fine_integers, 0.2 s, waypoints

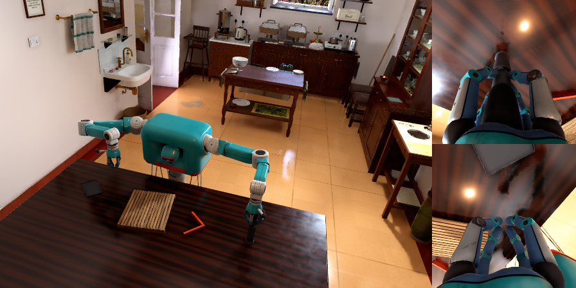R 352 -253 928, 0 0 -100, -96 26 0, 13, tips 0 -13 123, 13 0 123, 0 13 123, -13 0 123. L 421 642 897, 4 2 -100, 100 0 4, 25, tips 0 20 123, 22 0 123, 0 -18 123, -14 0 122. Base. Camera 1726 831 2069, -83 -27 -49, -35 93 8
35156,-25267,92833,-19078,24959,58,1250,0,-1286,12293,1265,0,12329,0,1305,12280,-1272,0,12318,42050,64193,89670,22041,22097,651,2471,0,1973,12256,2218,0,12276,0,-1838,12253,-1443,0,12235,0,0,0

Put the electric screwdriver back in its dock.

35200,-25258,92815,-19081,24962,60,1236,0,-1217,12261,1211,0,12299,0,1315,12277,-1283,0,12316,42098,64212,89634,22045,22091,655,2900,0,2265,12250,2454,0,12272,0,-2074,12248,-1735,0,12229,26,0,0
